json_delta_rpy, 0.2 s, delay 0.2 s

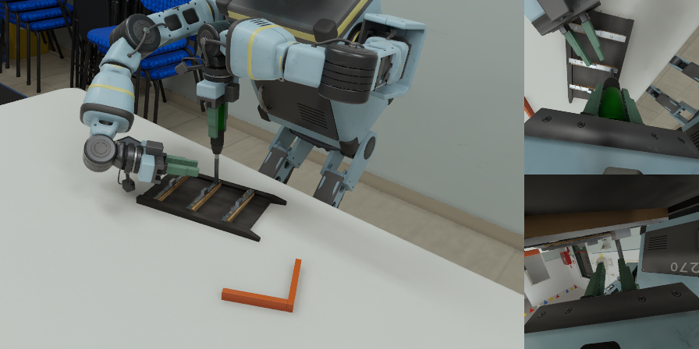R 462 10 835, -75 62 -21, -64 -77 0, 24. L 404 29 922, 1 4 -100, -97 -25 -2, 31. Base. Camera 1242 784 1461, -70 -51 -50, -63 77 8

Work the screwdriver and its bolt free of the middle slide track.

{"left": {"position": {"x": 0.0, "y": 0.1, "z": 0.0}, "rotation": {"roll": -0.3, "pitch": 0.1, "yaw": 0.1}, "grip": 0.20}}
